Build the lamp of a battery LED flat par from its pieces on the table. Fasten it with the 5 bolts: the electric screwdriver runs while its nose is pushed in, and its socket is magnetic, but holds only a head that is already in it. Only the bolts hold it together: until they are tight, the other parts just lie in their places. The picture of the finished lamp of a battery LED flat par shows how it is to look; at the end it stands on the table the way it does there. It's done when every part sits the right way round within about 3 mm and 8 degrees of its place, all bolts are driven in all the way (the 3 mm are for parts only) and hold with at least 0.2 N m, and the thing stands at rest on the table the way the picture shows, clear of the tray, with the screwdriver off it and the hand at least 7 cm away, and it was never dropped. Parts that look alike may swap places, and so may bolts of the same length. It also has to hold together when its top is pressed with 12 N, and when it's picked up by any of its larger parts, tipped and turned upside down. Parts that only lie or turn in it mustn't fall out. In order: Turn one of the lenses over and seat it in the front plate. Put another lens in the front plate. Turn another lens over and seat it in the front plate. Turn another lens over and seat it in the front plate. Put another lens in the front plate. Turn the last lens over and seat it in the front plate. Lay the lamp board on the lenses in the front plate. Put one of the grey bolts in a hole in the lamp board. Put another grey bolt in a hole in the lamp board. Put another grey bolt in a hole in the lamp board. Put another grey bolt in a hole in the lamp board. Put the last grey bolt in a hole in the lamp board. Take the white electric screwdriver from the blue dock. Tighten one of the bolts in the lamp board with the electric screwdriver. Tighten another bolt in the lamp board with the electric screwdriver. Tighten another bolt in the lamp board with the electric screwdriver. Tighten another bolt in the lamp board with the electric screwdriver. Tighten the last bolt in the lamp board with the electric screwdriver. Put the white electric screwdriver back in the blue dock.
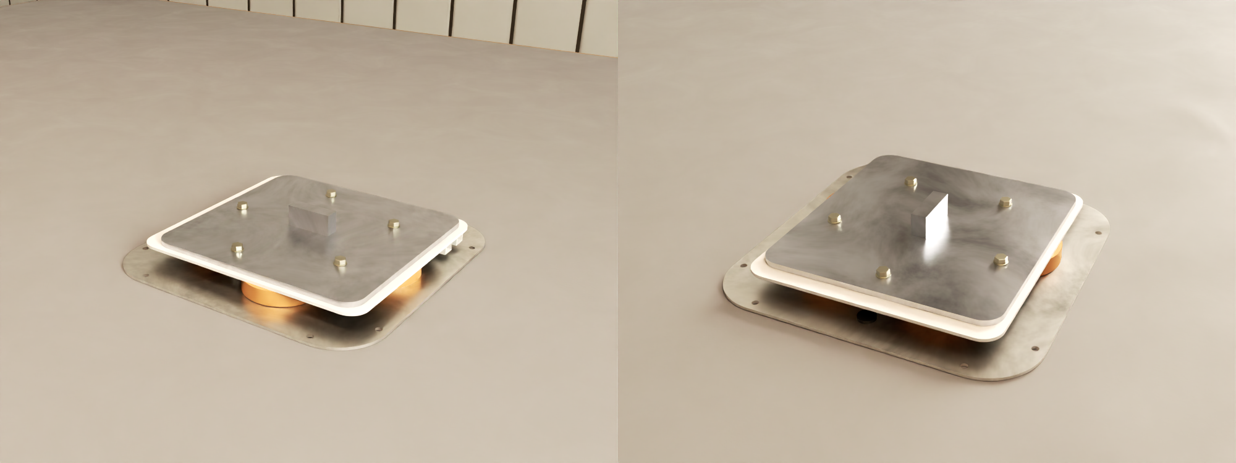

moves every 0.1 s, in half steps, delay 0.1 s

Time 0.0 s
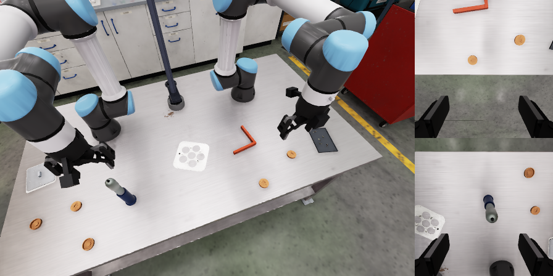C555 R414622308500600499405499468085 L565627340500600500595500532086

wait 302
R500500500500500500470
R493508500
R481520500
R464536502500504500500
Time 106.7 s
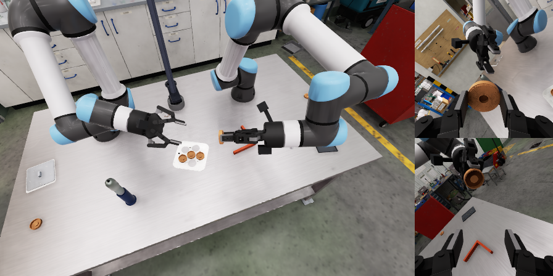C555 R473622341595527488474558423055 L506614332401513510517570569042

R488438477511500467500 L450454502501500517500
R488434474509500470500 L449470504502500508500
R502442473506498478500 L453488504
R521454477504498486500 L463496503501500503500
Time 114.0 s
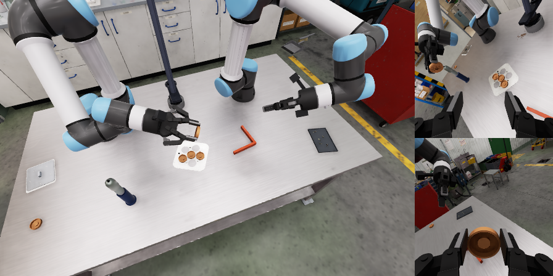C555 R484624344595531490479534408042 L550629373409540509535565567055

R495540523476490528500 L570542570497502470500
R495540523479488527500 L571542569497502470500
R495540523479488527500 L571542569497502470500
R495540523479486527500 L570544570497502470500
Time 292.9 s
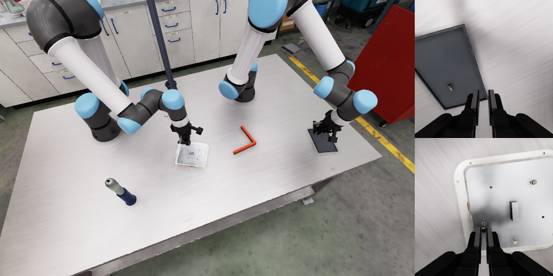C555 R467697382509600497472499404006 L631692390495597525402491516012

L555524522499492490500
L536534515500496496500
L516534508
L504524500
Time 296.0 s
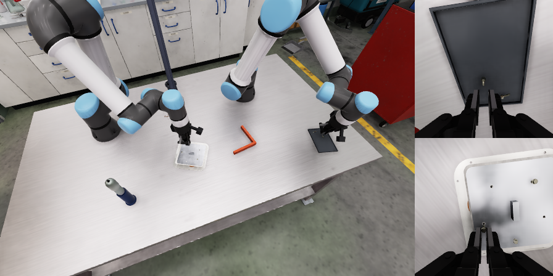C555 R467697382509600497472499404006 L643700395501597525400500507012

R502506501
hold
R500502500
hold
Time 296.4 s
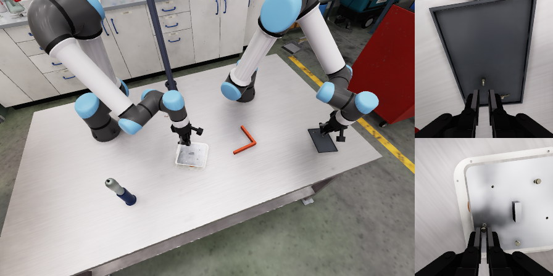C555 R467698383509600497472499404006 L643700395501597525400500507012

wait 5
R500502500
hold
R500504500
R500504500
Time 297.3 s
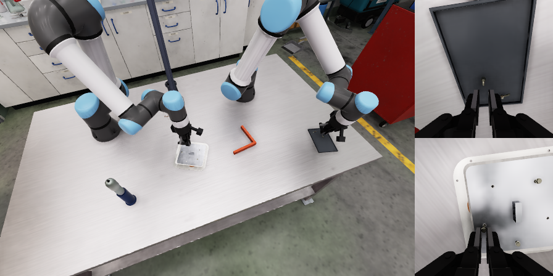C555 R467699383509600497472499404006 L643700395501597525400500507012

R500504500
R500504500
R500504500
R500504500
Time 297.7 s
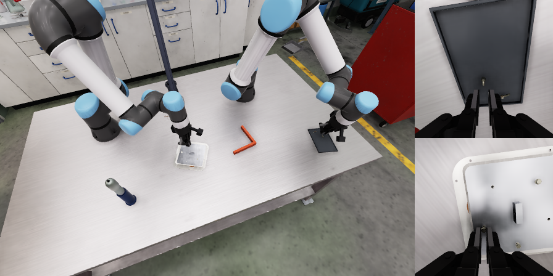C555 R467699383509600497472499404006 L643700395501597525400500507012

R500504500
hold
R500502500
R500504500
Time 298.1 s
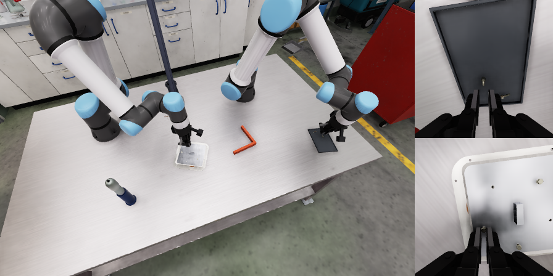C555 R467700383509600497472499404006 L643700395501597525400500507012

hold
R499502502
R499504502
hold
R500500500500500500500
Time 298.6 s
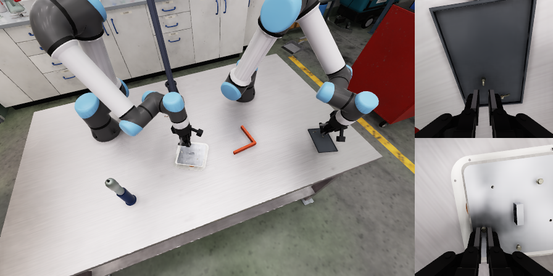C555 R467700383509600496471499404006 L643700395501597525400500507012

hold
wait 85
L500504500
L500508500
L500510500
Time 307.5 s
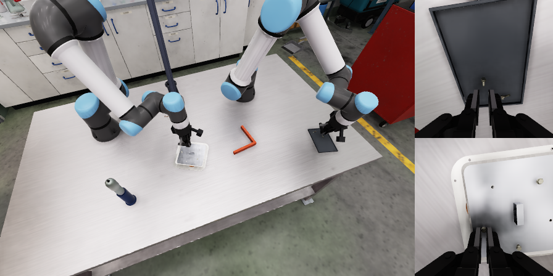C555 R467700383509600496472499404006 L643700395501597525400500507012

L500508500
L499508502
L500506500
L500506500
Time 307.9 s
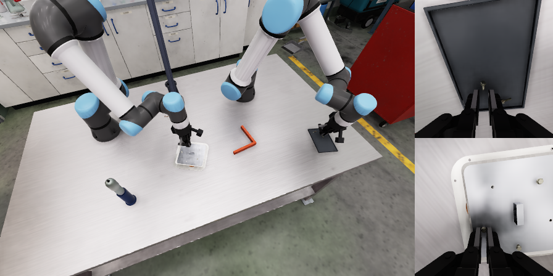C555 R467700383509600496472499404006 L643702395501597525400499507012

L500506500
hold
L500504500
hold
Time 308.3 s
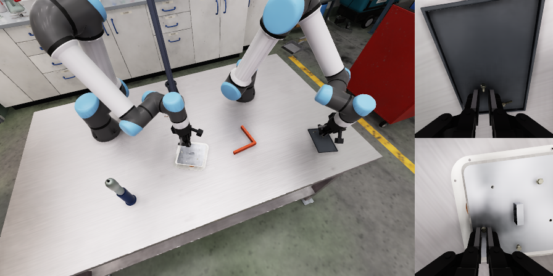C555 R467700383509600496472499404006 L643703395502597525400500507012

L500500500
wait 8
L500502500500500500488
hold
hold
hold
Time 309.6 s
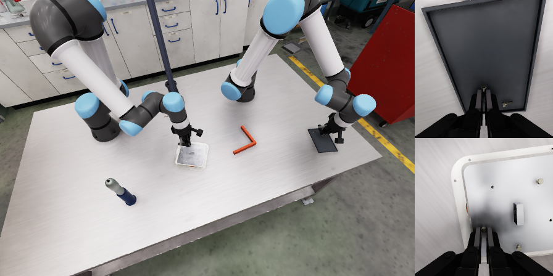C555 R467700383509600496472499404006 L643703395502597525400500507002

hold
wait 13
R500500500500500500514 L500492500
R500500500500500500513 L498476499
L489458495
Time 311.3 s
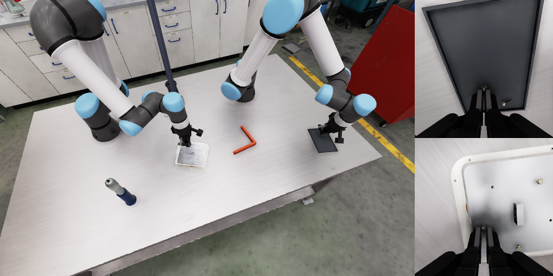C555 R467700383509600496472499404006 L643702395501597525400500507002

L471448490501502503500
R500490500 L453456481500506507500
R501472498 L434476474502512513500
R513456487500500500494 L423492472500518519500
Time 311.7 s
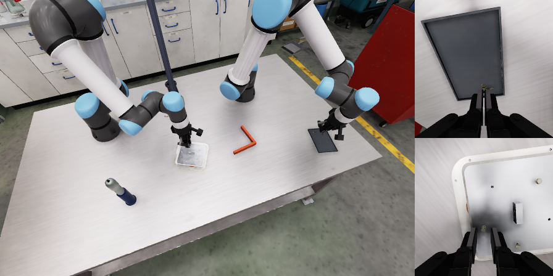C555 R467699383509600496471499404019 L635693392499597525401497511002

R531446468 L426498476500522523500
R547444449 L432498477499524525500
R560446436 L435500477498524527500
R566452434 L438502479498524527500
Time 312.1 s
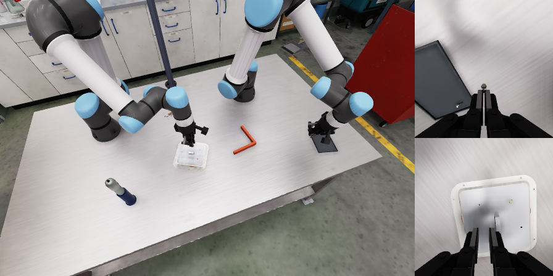C555 R475687374509600496471499404014 L619692386488596526406481528002

R568452431 L438502479497524528500
R567456433 L439500477495524527500
R562468440 L439500477493524526500
R558488451 L441502478493524526500
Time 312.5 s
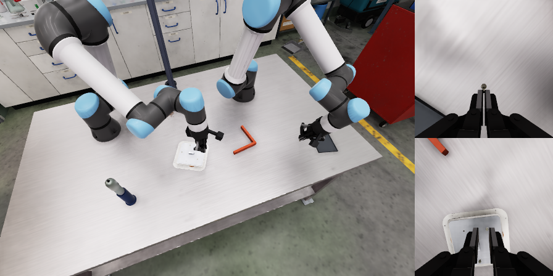C555 R490677360508600497471499404014 L606692381475593526418465545002

R550512465 L441502478493522526500
R537526478 L440500480492522528500
R525528489 L440498480491522527500
R515520495 L441498478489522526500
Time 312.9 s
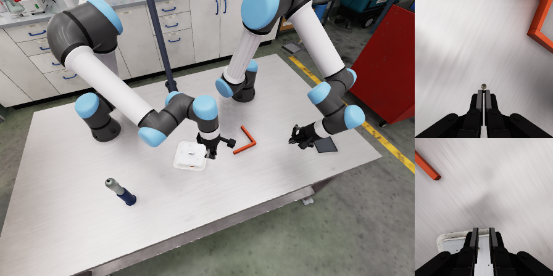C555 R500680353508600497471499404014 L592692377462588527435454561002

R505510499 L441500478489522526500
L439500477488522528500
L441500478488520528500
L439500477486520527500
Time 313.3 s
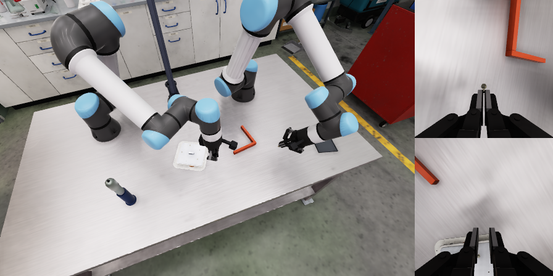C555 R501682353509600496471499404014 L579692372450582527456449574002

L439502477486520527500
L439500477486520527500
L439500477484518526500
L441498478484516526500
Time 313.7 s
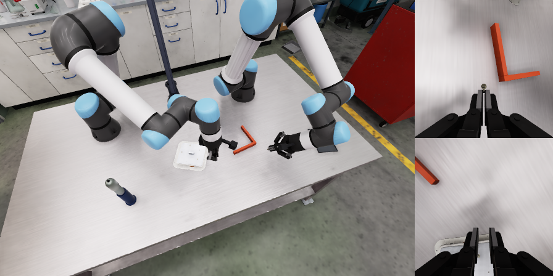C555 R501682353509600496471499404014 L566691367439575527478452585002

L441500478483516527500
L441500478481516528500
L442498479482516526500
L441498478482516526500
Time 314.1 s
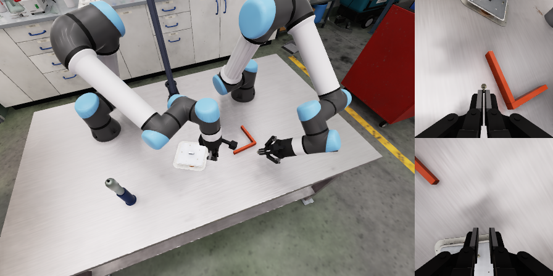C555 R501682353509600496471499404014 L553691362429566526498461592002

L439498477482516526500
L439500477480514525500
L441500478479512527500
L437500476479512527500
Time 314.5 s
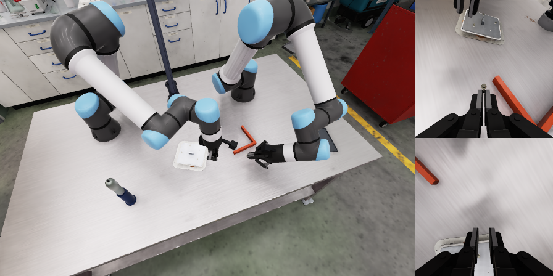C555 R501682353509600496471499404014 L539691357421556526515476596002

L434500474480512525500
L427500474481510524500
L418498476483506520500
L417498482487504513500
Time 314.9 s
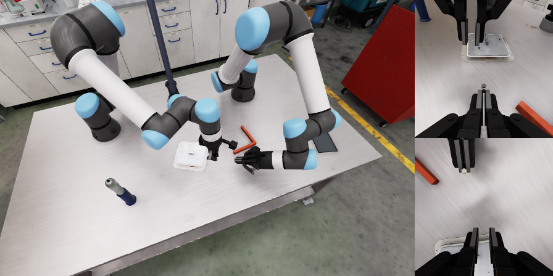C555 R501682353509600496471499404014 L524690351415545526527494596002

L424500494493502508500
L440502503
L457500509
L475500506
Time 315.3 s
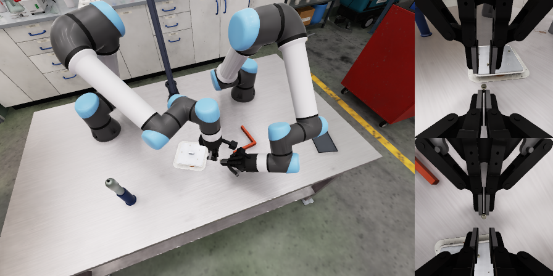C555 R501682353509600496471499404014 L509690350413542526529500596002

L491500504
L499500502
hold
hold
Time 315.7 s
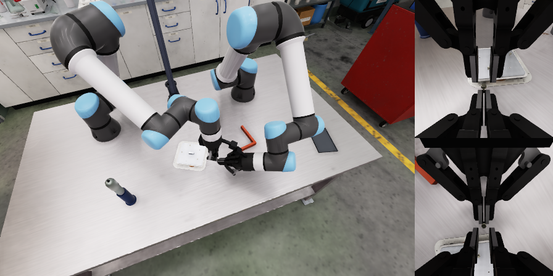C555 R501682353509600496471499404014 L507690351413542526528500596002

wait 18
R500502500
R500504500
R500508500
R501508498
R501508498
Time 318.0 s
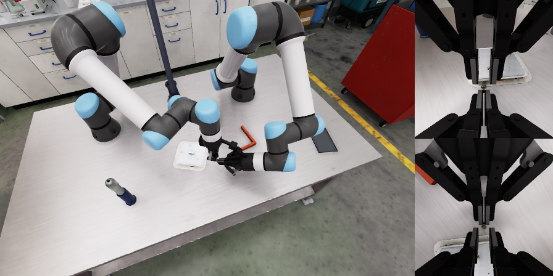C555 R501683353509600496471499404014 L507690351413542526528500596002

R500506500
R500506500
R502504501
R500502500500500500486
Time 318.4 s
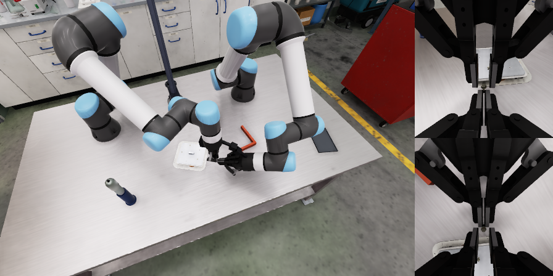C555 R501685352509600496471499404014 L507690351413542526528500596002

hold
hold
hold
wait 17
L500500500500500500514
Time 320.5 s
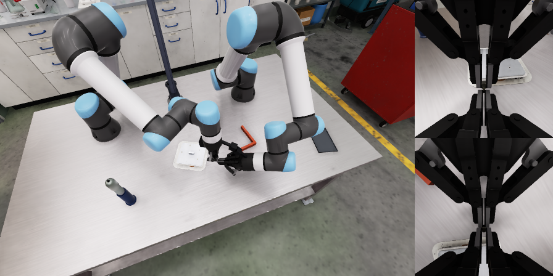C555 R501685352509600496471499404005 L506690351413542526528500596002

L500500500500500500510
hold
hold
hold
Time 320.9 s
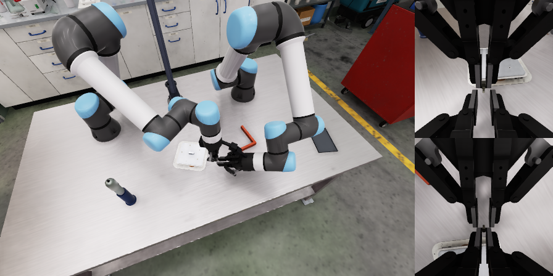C555 R501685352509600496471499404005 L506690351413542526528500596016

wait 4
R497490501 L514500497
R495478501 L533500492500500500496
R478480505 L557500488
R462492509 L576502490
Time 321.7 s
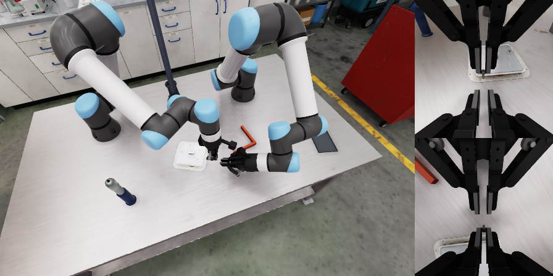C555 R500682353509600496472499404005 L511690350413542525528500596013

R441510513 L584500500493504500500
R425520515 L579500513484508500500
R415524516 L567500520476510497500
R410528520 L560502525472514497500
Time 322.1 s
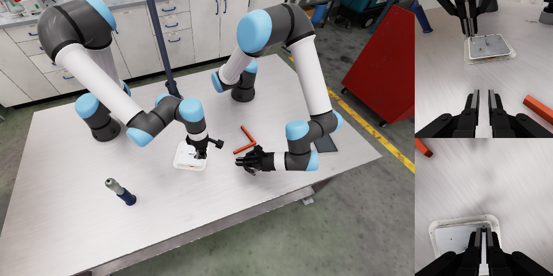C555 R486684356510599496472499404005 L529691351414544524531508595012

R413528520 L553500525469516497500
R420526517 L547502524469516497500
R439528512 L543502521467518496500
R462534509 L541502520470518496500
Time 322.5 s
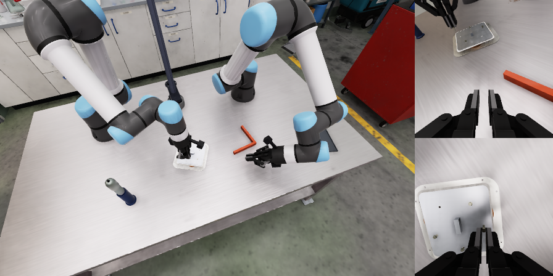C555 R468690359510599496472499404005 L540691356417551522541529586012

R480534506 L542500519470518496500
R492530502 L541502520470518496500
R498518499 L541502520470520496500
L541500520470520496500
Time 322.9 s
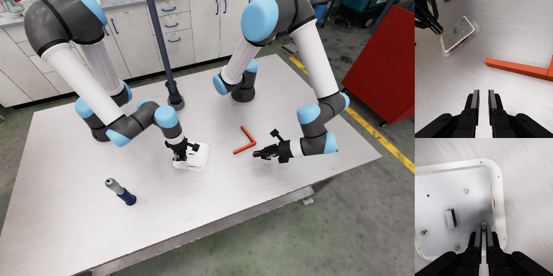C555 R464697360509600497471499404005 L550691361422559520553546571012

L542500519471520494500
L544500520471522494500
L541502520473522495500
L542500519471522494500
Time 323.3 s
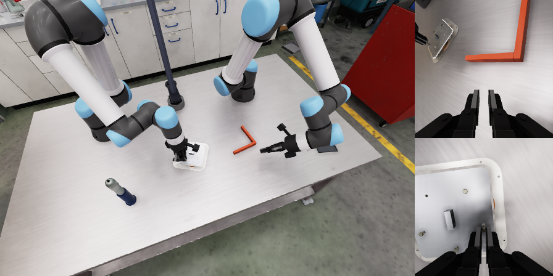C555 R464697360509600496471499404005 L559691365427566518565558549012

L544500520471522494500
L541500520473522495500
L543500521475524494500
L542500519474524493500
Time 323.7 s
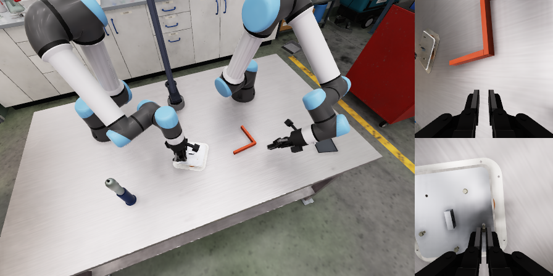C555 R464697360509600496471499404005 L568692370432572515573564525012

L542500519474524493500
L541502520476524493500
L543502521476526493500
L542502519476526493500
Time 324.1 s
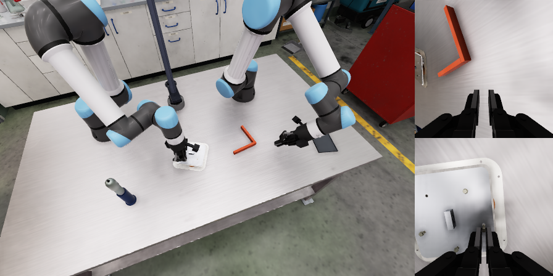C555 R464697360509600496471499404005 L578692374439578512578562498012

L544502520476526493500
L544500520477526491500
L543500521477526491500
L542500519477526491500
